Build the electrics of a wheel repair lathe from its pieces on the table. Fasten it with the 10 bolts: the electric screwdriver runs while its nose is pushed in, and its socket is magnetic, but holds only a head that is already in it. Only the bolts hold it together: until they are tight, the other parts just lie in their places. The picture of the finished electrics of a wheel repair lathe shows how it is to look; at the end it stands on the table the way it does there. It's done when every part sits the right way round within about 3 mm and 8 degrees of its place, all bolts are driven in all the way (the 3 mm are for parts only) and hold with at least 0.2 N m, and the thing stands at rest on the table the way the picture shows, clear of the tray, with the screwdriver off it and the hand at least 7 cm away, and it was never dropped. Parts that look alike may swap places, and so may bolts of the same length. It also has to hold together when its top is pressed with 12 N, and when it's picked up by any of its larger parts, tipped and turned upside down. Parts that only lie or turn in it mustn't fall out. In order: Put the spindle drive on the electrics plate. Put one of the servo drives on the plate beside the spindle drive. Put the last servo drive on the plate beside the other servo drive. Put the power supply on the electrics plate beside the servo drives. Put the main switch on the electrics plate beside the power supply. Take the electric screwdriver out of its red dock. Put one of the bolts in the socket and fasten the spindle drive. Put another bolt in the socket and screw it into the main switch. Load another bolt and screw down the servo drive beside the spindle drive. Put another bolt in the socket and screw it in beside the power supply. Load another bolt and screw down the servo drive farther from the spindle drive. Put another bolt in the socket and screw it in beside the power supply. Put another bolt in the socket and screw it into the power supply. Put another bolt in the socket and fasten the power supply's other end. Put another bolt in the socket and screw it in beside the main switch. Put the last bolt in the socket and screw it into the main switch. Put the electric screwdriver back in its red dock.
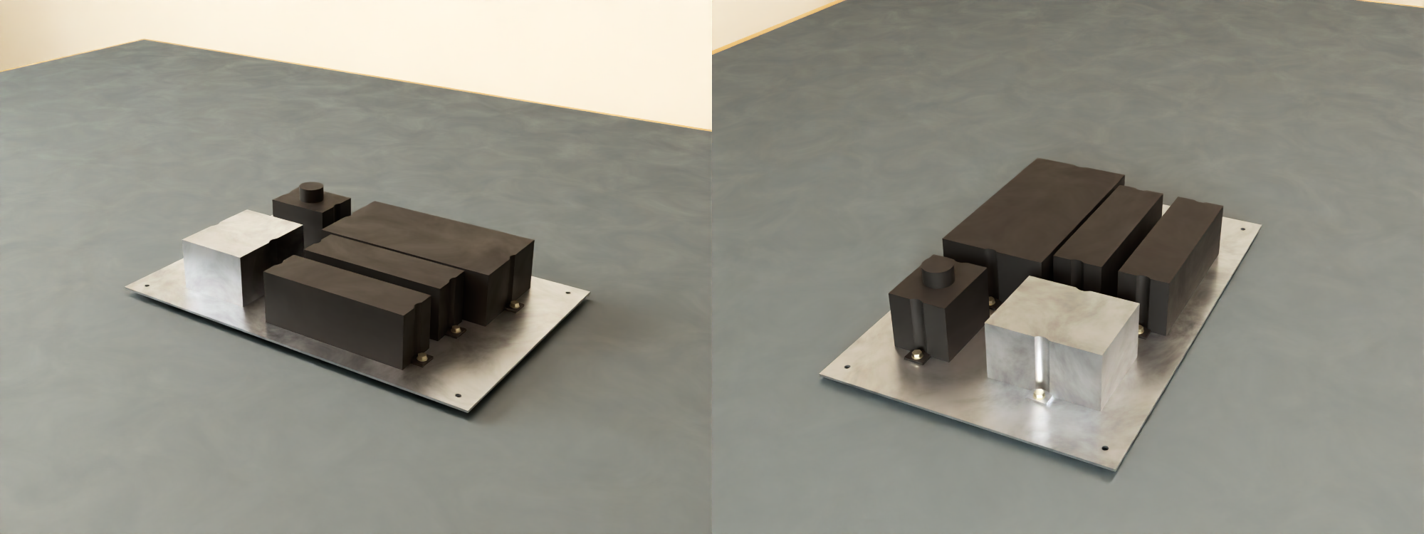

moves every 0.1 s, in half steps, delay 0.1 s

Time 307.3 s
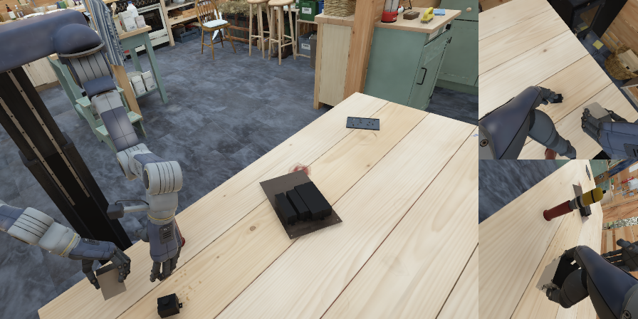C538 R396668351513587452580519556047t516517624i521579626m504579626r487570622l472573609e303641388 L424650350435572525462440571096t515512623i521394624m504394626r487393622l473397603e408624417

R530480505471476497500 L483516475503498509500
R531482504471476497500 L487512484501498506500
R530482505473476497500 L491508492499498504500
R527484503477480499500 L495504497
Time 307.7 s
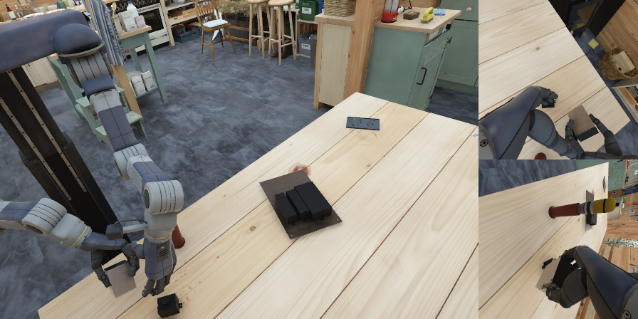C538 R402666350523576439571530564047t517517624i521579625m504579626r487570622l472573609e305641387 L421653346431567526465437569096t515512623i521394624m504394626r487393622l473397603e408622415

R522482503479484499500 L497502498502500501500
R515484503485488497500
R509486504489490498500t500540486
R506488506493494500500 L498498503498500499500
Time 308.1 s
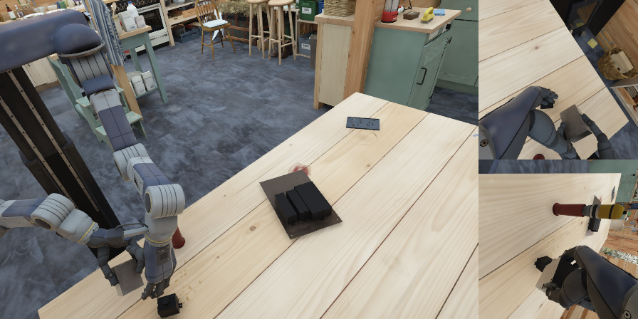C538 R408664350531567432563539567047t517518624i521579625m504579626r487570622l472573609e307641386 L421654345430566526465436568096t515512623i521394624m504394626r487393622l473397603e408621414

R504490505496496499500
R502492504497498498500 L498498503
hold
hold
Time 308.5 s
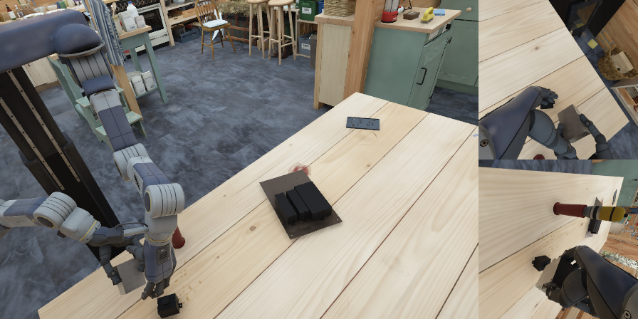C538 R409663350533565431562540567046t517518624i521579625m504579626r487570622l472573609e308640386 L421654345430566526465436569096t515512623i521394624m504394626r487393622l473397603e408622414

hold
Rt499540486
hold
hold
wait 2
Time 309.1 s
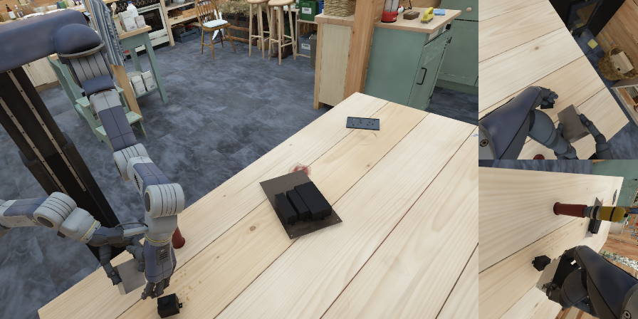C538 R409663350533565431562540567046t517518624i522579625m504579626r487570622l472573609e308641386 L421654345430566526465436569096t515512623i521394624m504394626r487393622l473397603e408622414

hold
hold
hold
Rt499540486
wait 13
Rt499540486
hold
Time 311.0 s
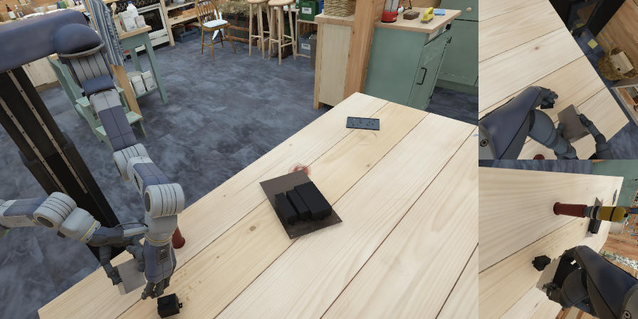C538 R409663350533565431562540567046t516518624i522579625m504579626r487570622l472573609e308641386 L421654345430566526465436569096t515512623i521394624m504394626r487393622l473397603e408622414

Rm500482495
hold
hold
hold
hold
hold
hold
Rt500540486
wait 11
L496498502
L483514508501502503500
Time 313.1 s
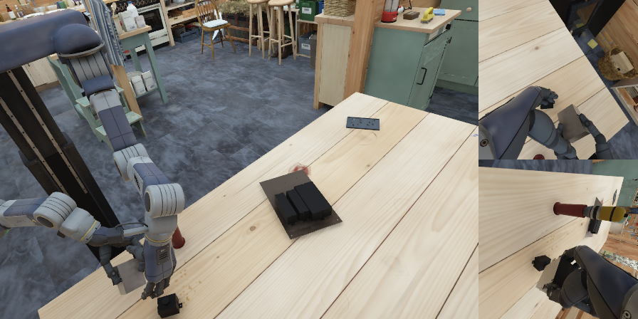C538 R409663350533565431562540567046t515518624i522579625m504579626r487570622l472573609e308641386 L421654345430566526465436569096t515512623i521394624m504394626r487393622l473397603e408622414

L466532516501502506500
L461536520
Rt501540486 L466530516499502502500
L470524514
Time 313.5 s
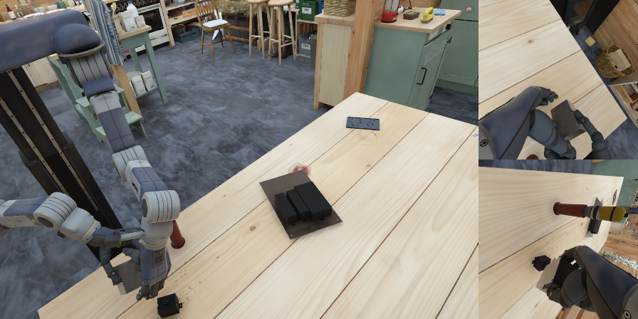C538 R409663350533565431562540567046t516518624i522579625m504579626r487570622l472573609e308641386 L414661348428564527468435569096t515512623i521394624m504394626r487393622l473397603e403626418

L473518511
L483512508
hold
hold
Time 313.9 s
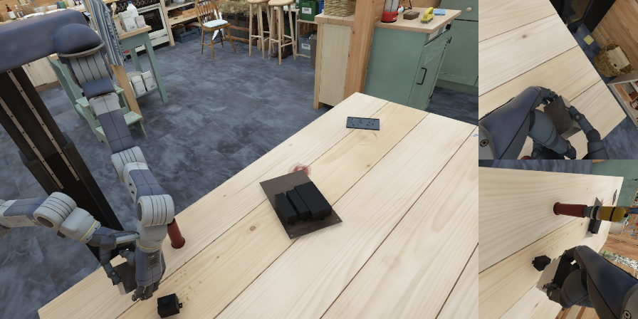C538 R409663350533565431562540567046t516518624i522579625m504579626r487570622l472573609e308640386 L410664349428564528468435569096t515512623i521394624m504394626r487393622l473397603e401628421

Rm500482494 Lt500493501i500504501m500502499r500502500l499502501
Lt500485501i500515501m500511499r500511500l500509504
Lt500484501i500516501m500511500r500512500l500510505
Lt500487500i500513500m500513500r500511500l500512504
Lt500487500i500512500m500513500r500511500l499512501
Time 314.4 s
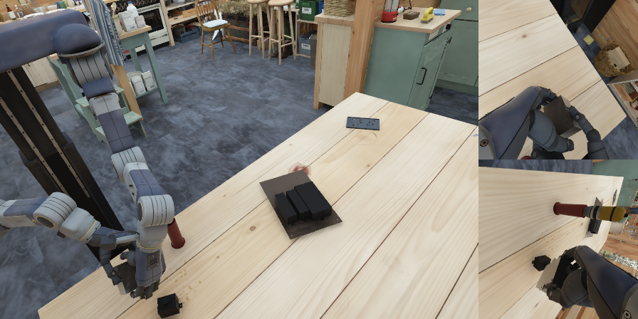C538 R409663350533565431562540567046t516518624i522579625m504579626r487570622l472573609e308641386 L410664349428564528468435569076t515497624i521409625m504404625r487404622l473408608e401628421

Lt500493500i500499500m500512500r500512500l500506500
R499496502499500502500 Li499503500m500501500r500507500l500499500
Lt501476498i499512500m500503500r500501500
Lt503459493i499522499m500508499r501503500
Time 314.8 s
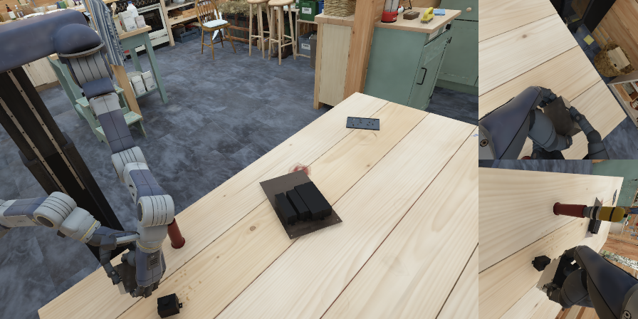C538 R409663350533565431562541567046t516518624i521579625m504579625r487570622l472573609e308640386 L410664349429564527468435569069t515494624i521410625m504410625r487411622l473414609e401628421

Lt504452488i500526498m500513499r501505500
Lt504454488i500527497m500514498
hold
Li499528497
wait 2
R498496503t500525494i500483497m500489497
Rt500504500i500497500m500498500 Lm501514498
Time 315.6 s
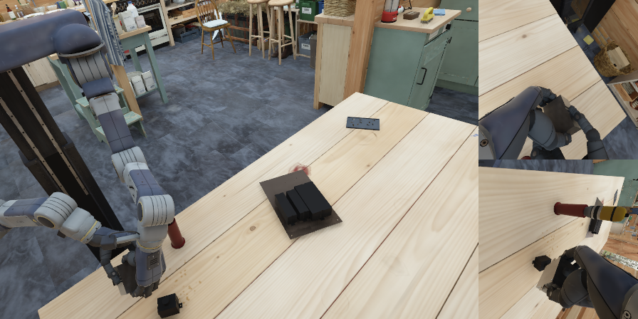C538 R409663350533565431562541567047t516517624i522579625m504579625r487570622l472573609e308640386 L410664349428564528468435569066t515491625i521410625m504409625r488409622l473414610e401628421

Rt500499500i500501500m500501500r500501500l500501500
Rt499498500i499502500m500502500r500503500l500503500
Rt499497500i499502500m500503500r500505500l500505500 Lt503456488
R496500502500500500500t499493500i499504500m500505500r500509500l500509500 L500492500500500500500r500507500
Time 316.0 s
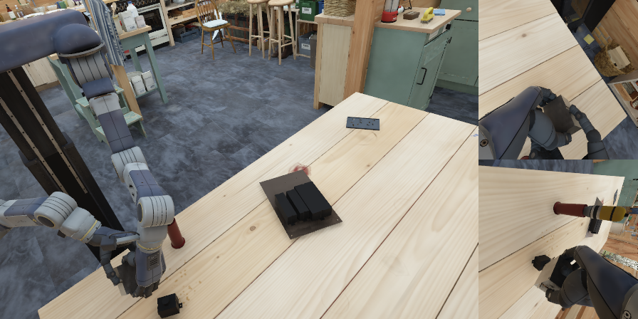C538 R409663350533564431562541567054t516515624i521584626m504583626r487573622l472576609e308640386 L410665350429564528468435569066t515490625i521409625m504409625r488409622l473414610e401628421

Rt499485499i500513499m500514499r500519500l501515500
Rt499487500i500516499m500514499r500516500l501513499 Lm501515498
Rt499493500i500507500m500506500r500511499
Ri500497500m500498500l500504499
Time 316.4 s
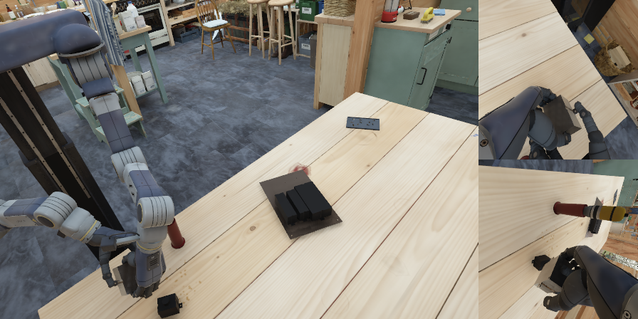C538 R409663350533564431562541567082t515501624i521598625m504597625r487591622l474589609e308640386 L410665350429564528468434569066t515490625i521409625m504409625r487409622l473414610e401628421

hold
Rm500497500 L499492502
hold
hold
hold
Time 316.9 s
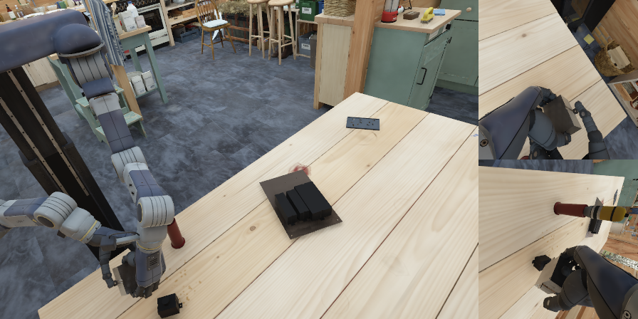C538 R409663350533565431562541567076t515501624i521592625m504592625r487593621l473592608e308640386 L410664350429564528468435569066t515490625i521409625m504409625r487409622l473414610e401628421

hold
hold
hold
hold
hold
Lt503457488
hold
Lm500516498
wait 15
R493492510
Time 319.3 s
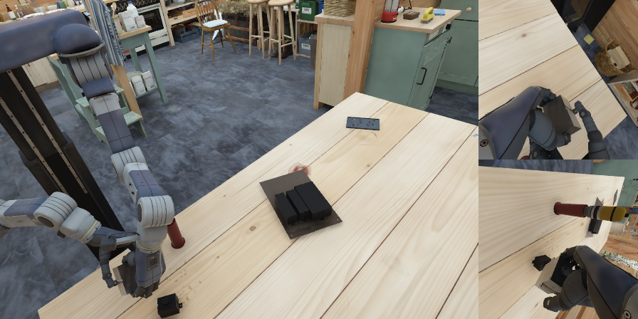C538 R409663350533565431562541567076t515501624i521592625m504592625r487593621l473592608e308640386 L410664350429564528468435569066t514490625i520409625m503409625r487409622l473414610e401628421

R487476527
R478460538 L505494503500498500500
R468452531503504499500 L514496507499496497500
R463454516507510497500 L536498514500490493500
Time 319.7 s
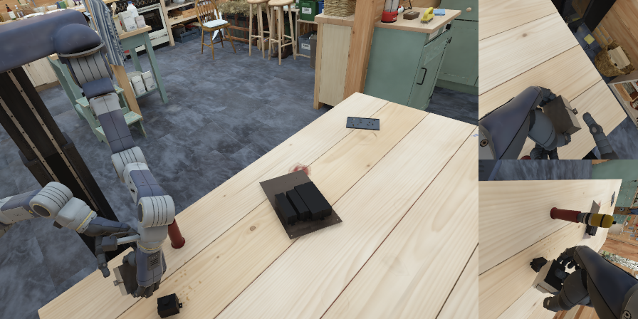C538 R404656356532565431563540567076t515501624i521592625m504592625r487593621l473592608e305641387 L411665350429565527467435568066t514490625i520409625m503409625r487409622l473414610e401628421

R468462498510520495500 L565498521502482487500
R471472486516528494500 L587500528502478482500
R469474478518530495500 L593502532502476482500
R468474472516532494500 L592502534502476482500
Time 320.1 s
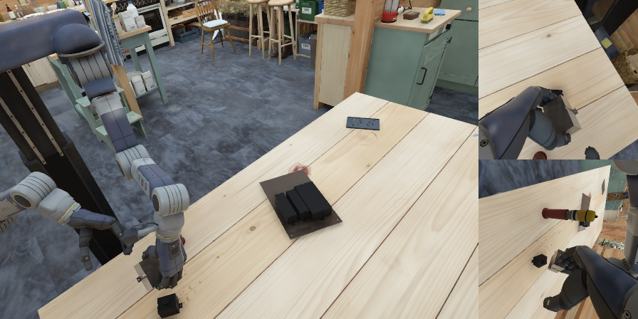C538 R398650354524570433574531560076t515501624i521592625m504592625r487593621l473592608e304641387 L426666354432571519452438562066t514490625i520409625m503409625r487409622l473414610e404629423

R466474468517532492500 L592500531503476481500
R465474465517530492500 L593500530501474479500
R465472465517530492500 L592502531500474481500
R467470466517530492500 L589502536502476482500
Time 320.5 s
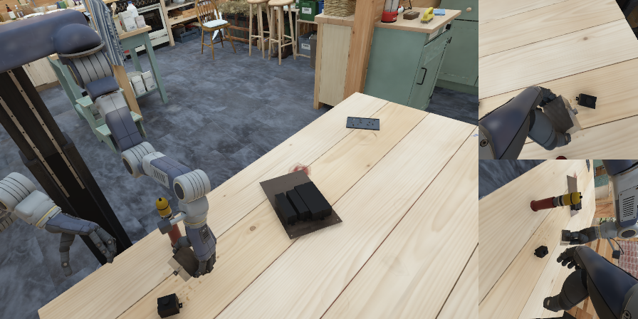C538 R390644346512579439589519542076t515501624i521592625m504592625r487593621l473592608e304641388 L449669361441581506431446548066t514490625i520409625m503409625r487409622l473414610e409629427

R467470466517530492500 L587500542503476481500
R466472464518530495500 L583498552503478481500
R467474466518530495500 L575498561504478483500
R467474466517532492500 L569496567504478483500
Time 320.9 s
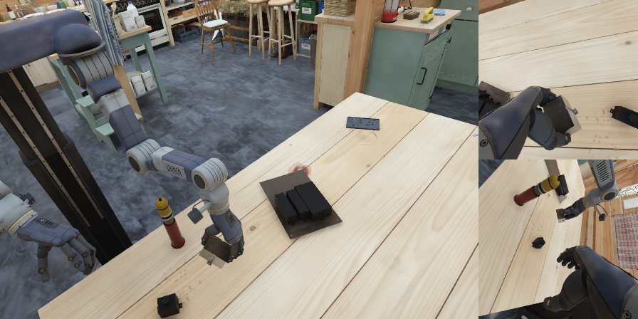C538 R383638339503586449597509522076t515501624i521592625m504592625r487593621l473592608e308641386 L468671372452588499417455533066t514490625i520409625m503409625r487409622l473414610e411629430

R465474465517532492500 L566496567504480483500m501515498
R463474466516530494500 L566496567504480483500i501529497
R463474466516530494500 L564498566505480484500
R463474466517530492500 L566498567504478483500
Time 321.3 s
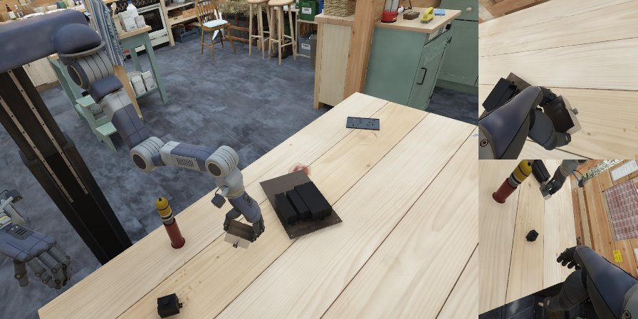C538 R376633331498592460600502499076t515501624i521592625m504592625r487593621l473592608e312640384 L484673386463593495408464518066t514490625i522410625m504409625r487409622l473414610e413630435

R464474464517530492500 L567496570505478482500
R464476464519530493500 L562496577507480483500i499528497
R461476465519530493500e540490476 L554496578505480484500
R459476464517530492500 L547498581505480484500t503458488
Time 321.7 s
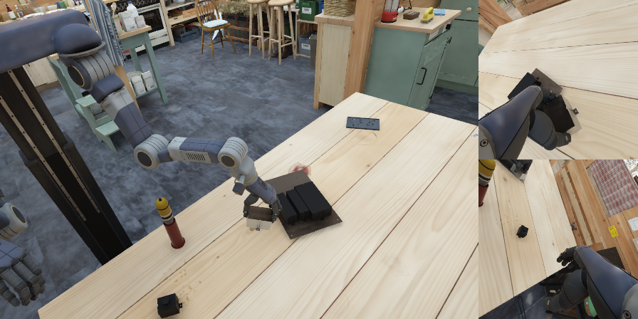C538 R368628324496597475597498477076t515501624i521592625m504592625r487593621l473592608e319639379 L498675403475597494403475502066t514490625i522410625m504409625r487409622l473414610e414631438

R461476465516530494500 L540496586505482484500
R460476462518530495500 L534494591504484486500r500507500
R461474460517530492500 L529494591504484486500
R464474464516530494500 L530494589507482486500
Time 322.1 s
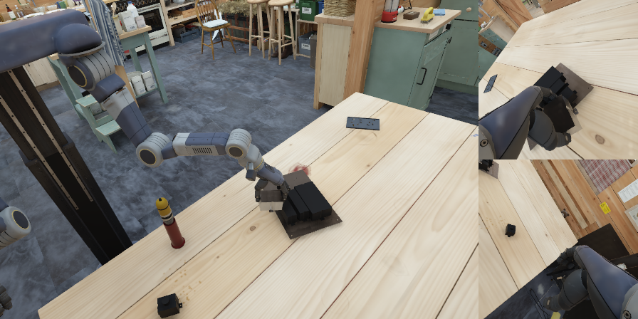C538 R361623316497599489589498455076t515501624i521592625m504592625r487593621l473592608e326636371 L507676422486599495402485488066t515490624i522410625m504409625r487409622l473414610e413633443

R468478469513526494500 L529496588507482486500
R473484475510520495500 L528494585506484487500
R479488481508514495500e486494467 L524494573505486489500
R484492487506510499500e463500466 L519492555504490491500t503458489
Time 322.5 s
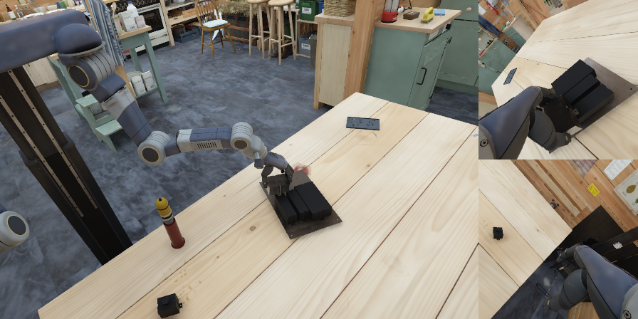C538 R356619311499600498581499441076t515501624i521592625m504592625r487593621l473592608e328633364 L515678440495600498403495475066t515490624i522410625m504409625r487409622l473414610e414633447

R487496491504506498500e465502473 L510490540503492492500
R489496495504504498500e478500483 L506488528502494494500
R492498497 L504490519502496497500i499527498m500514498
R495498497 L504490512502498497500
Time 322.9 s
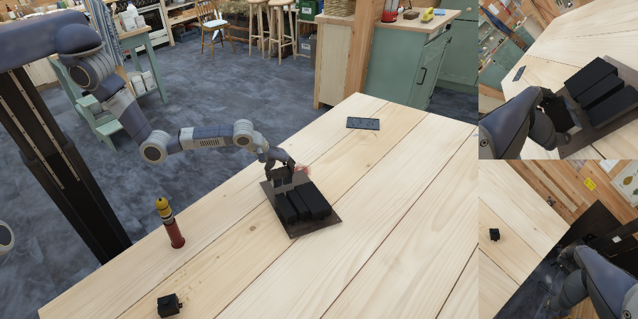C538 R354618310500600500579500438076t515501624i521592625m504592625r487593621l473592608e323633360 L517678447499600499404498471066t515490624i522410625m504409625r487409622l473414610e414633448

R496500499 L500490507
L498488503
Lr500507500
hold
hold
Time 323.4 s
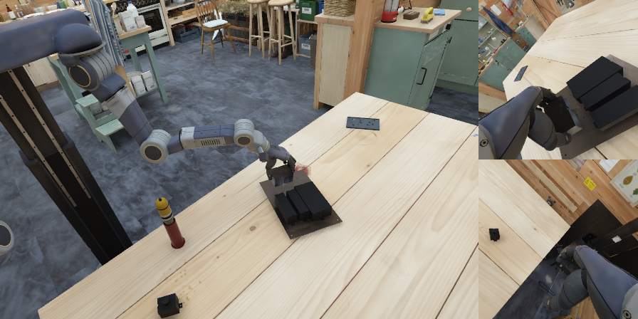C538 R354619309500600500579500438076t515501624i521592625m504592625r487593621l473592608e323633360 L518678448499600500404499471066t515491624i521410625m504409625r487410622l473414610e414633448

Lt502457488r501507500
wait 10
Lm501514498
hold
Lt501457488
hold
hold
Li499527497
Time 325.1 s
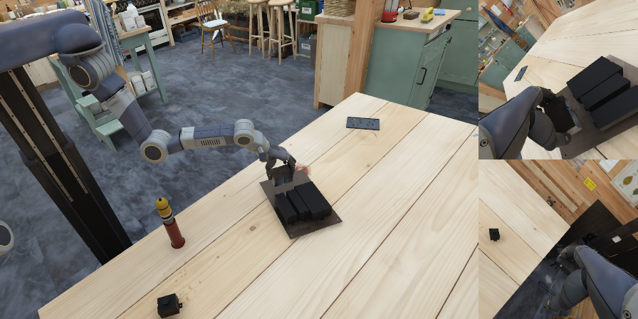C538 R354618309500600500579500438076t515501624i521592625m504592625r487593621l473592608e323633360 L518678448499600500404499471066t515491624i521410625m504410625r487410622l473414610e414633448

hold
hold
hold
hold
Lt502457489
hold
hold
Lt502458489
hold
hold
hold
Li499526497
Li499526498
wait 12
L497492501
L492500502496500499500
L488510504491500499500
L489518502
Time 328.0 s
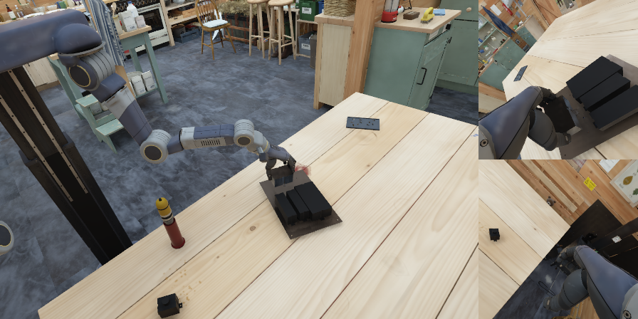C538 R354619309500600500579500438076t515501624i521592625m504592625r487593621l473592608e323633360 L517679448499600498404499471066t515491624i521410625m504410625r487410622l473414610e413634448

L494522501497500498500
L498518499
L497512501
L498506499501500498500
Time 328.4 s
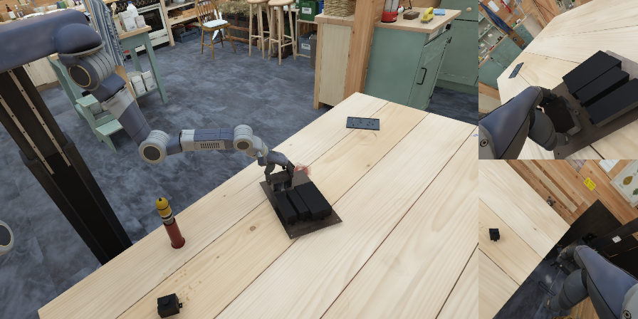C538 R354618309500600500579500438076t515501624i521592625m504592625r487593621l473592608e323633360 L516686448500600495404498471066t515491624i521410625m504410625r487410622l473414610e412634449

L497502501
L497496501
L497492501
L497492501
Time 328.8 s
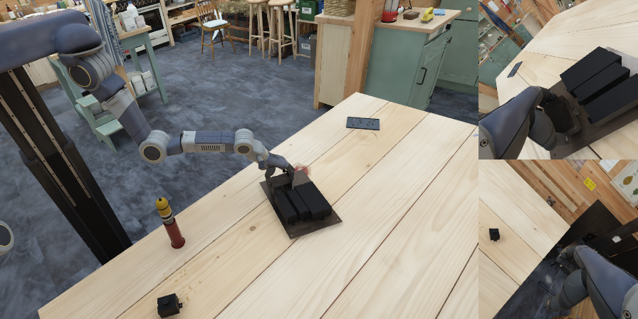C538 R354618309500600500579500438076t515501624i521592625m504592625r487593621l473592608e323633360 L517689449500600496404499471066t515491624i521410625m504410625r487410622l473414610e412634449

hold
Lm500513498
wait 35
L496492499
L494496501499500497500
